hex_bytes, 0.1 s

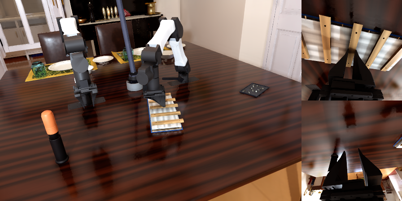R -292 421 806, 9 97 -24, 93 0 36, 36. L 27 504 924, 0 100 0, 7 0 -100, 18. Camera 542, -3 46 89, 100 7 0

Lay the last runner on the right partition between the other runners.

80080080080080080085C7FE805813800800800E59
